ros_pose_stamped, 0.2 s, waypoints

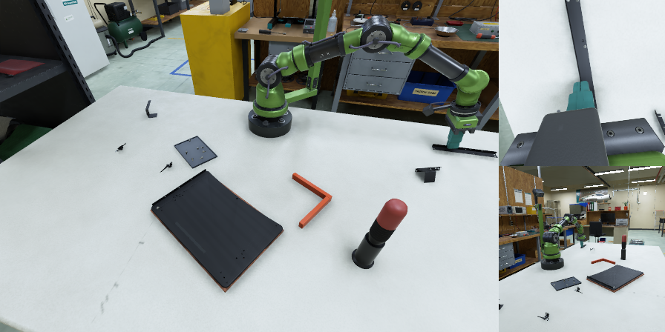R 436 453 23, 18 18 -97, 73 -68 0, 0. Camera 678 -441 542, -65 33 -69, 47 88 -2
pose: {position: {x: 0.4359, y: 0.4533, z: 0.0235}, orientation: {x: -0.910, y: -0.395, z: -0.120, w: 0.050}}
gripper: {position: 0.0000}

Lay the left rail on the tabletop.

pose: {position: {x: 0.4359, y: 0.4533, z: 0.0395}, orientation: {x: -0.909, y: -0.395, z: -0.120, w: 0.050}}
gripper: {position: 0.0033}
